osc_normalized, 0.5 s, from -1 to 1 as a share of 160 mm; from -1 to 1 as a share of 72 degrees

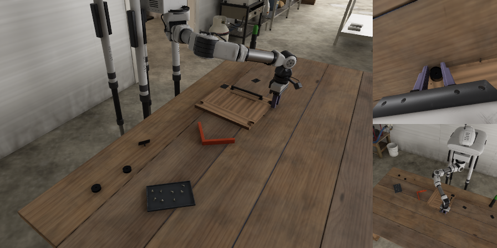R 808 19 17, -1 0 -100, -7 -100 0, 29. Base. Camera 1027 -1084 672, -44 66 -60, 83 56 0

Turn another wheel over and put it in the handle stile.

[0.000, -0.001, 0.000, 0.000, 0.000, 0.000, 0.37, 0.000, 0.000, 0.000]
